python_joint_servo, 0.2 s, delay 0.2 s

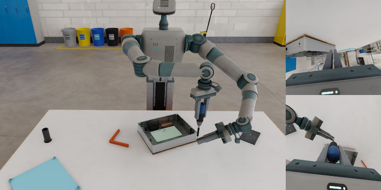R joints 86 -10 -83 63 -97 95 48, 627 177 268, 0 0 -100, 42 -91 0, 37. L joints 54 47 -77 73 139 -58 82, 627 190 94, 0 -89 -46, 100 0 0, 6. Torso joints 770. Base. Camera 1604 -110 896, -89 -2 -46, -2 100 -1
right.servo_j([1.504, -0.169, -1.441, 1.103, -1.701, 1.662, 0.830])
right.gripper.move(0.037)
left.servo_j([0.935, 0.813, -1.335, 1.268, 2.432, -1.013, 1.438])
left.gripper.move(0.006)
torso.move(0.770)
base.move(0.000, 0.000, 0.000)

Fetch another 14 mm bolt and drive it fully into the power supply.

right.servo_j([1.477, -0.032, -1.441, 1.422, -1.693, 1.684, 1.008])
right.gripper.move(0.000)
left.servo_j([1.004, 0.906, -1.418, 1.294, 2.366, -1.045, 1.545])
left.gripper.move(0.008)
torso.move(0.773)
